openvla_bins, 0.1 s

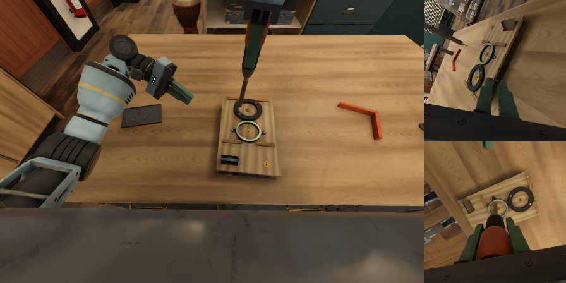R 79 -174 297, -2 51 86, 27 -83 50, 37. L -78 -138 476, 81 54 24, -55 56 62, 11. Base. Camera 453, 0 -51 -86

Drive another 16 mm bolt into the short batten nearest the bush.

132 132 129 128 128 128 1 120 128 132 152 135 142 26 128 128 128
